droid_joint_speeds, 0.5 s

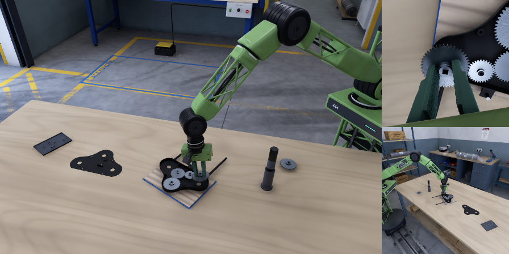R joints 1 56 82 14 47 116, 987 31 57, -6 18 -98, 79 -59 -16, 21. Torso joints 640. Base. Camera 1394 798 923, -35 -73 -59, -90 43 0

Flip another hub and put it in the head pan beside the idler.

[0.01, 0.05, -0.02, 0.05, -0.04, 0.08, 0.87, 0.000, 0.000, 0.000, 0.000]
